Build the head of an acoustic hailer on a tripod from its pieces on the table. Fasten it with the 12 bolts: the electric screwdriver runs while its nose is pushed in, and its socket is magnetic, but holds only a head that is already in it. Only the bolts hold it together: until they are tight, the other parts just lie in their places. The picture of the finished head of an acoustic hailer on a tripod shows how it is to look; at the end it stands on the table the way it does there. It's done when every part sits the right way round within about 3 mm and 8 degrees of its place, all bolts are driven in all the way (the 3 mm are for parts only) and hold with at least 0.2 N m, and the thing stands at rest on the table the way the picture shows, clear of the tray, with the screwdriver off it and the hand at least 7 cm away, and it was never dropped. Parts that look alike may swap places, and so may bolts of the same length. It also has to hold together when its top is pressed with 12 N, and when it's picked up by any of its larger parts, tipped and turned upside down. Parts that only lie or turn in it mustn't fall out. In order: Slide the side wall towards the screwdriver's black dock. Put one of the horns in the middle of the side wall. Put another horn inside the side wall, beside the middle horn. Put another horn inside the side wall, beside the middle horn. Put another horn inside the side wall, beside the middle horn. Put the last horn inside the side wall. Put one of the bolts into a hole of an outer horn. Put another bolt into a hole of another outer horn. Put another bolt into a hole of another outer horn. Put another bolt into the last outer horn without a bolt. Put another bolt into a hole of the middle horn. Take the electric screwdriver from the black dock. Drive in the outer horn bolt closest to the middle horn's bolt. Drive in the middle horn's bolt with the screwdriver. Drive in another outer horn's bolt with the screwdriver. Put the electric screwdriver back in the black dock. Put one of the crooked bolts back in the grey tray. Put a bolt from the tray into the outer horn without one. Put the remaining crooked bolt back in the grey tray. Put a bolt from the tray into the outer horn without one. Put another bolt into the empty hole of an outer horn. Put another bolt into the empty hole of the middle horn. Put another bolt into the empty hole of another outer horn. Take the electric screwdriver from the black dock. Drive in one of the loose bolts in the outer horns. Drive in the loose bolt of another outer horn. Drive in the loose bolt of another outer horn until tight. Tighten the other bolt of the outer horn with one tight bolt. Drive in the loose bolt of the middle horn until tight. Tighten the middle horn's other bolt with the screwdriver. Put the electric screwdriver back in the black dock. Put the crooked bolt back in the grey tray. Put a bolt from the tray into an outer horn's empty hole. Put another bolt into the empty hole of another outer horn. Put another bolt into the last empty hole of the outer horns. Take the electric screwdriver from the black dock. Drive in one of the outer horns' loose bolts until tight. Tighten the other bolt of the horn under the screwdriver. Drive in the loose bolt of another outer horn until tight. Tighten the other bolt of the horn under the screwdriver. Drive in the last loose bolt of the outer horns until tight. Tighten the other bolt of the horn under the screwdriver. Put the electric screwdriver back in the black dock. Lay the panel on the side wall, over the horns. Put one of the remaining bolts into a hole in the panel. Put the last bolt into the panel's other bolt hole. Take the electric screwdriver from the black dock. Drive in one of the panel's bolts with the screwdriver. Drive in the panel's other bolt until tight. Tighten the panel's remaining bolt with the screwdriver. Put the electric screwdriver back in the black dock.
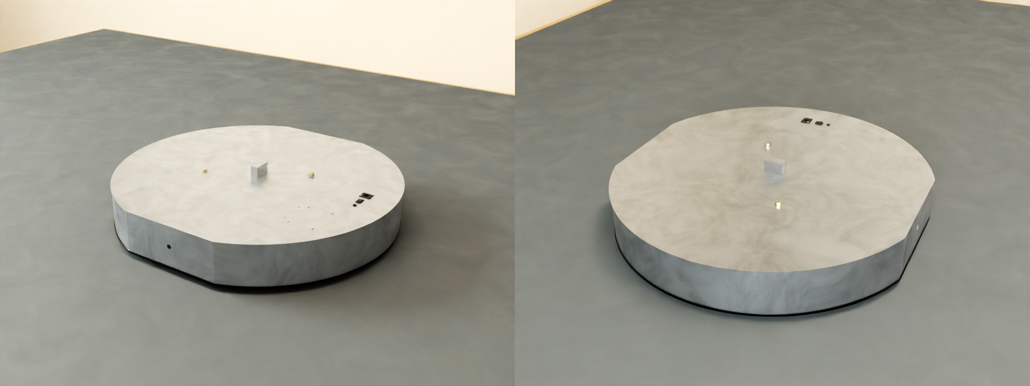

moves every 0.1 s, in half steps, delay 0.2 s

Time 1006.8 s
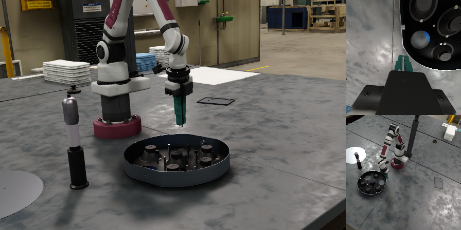C516 R496587541499599516428511432004

R409512445484486505500
R423524454486488505500
R444536467488490505500
R467540480492492504500
R485536491
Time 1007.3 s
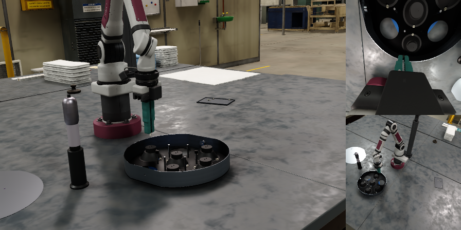C516 R474591528497600504436501424004

R496522496
R500510500
R500502500
hold
hold
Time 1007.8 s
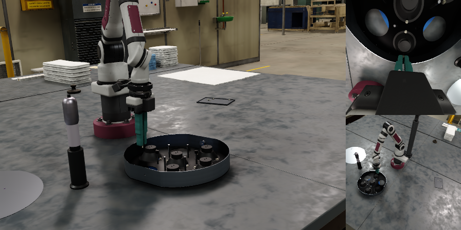C516 R471597526495600501438498422004

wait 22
R500504500
R498516500
R496532502
R494532502
R496518502
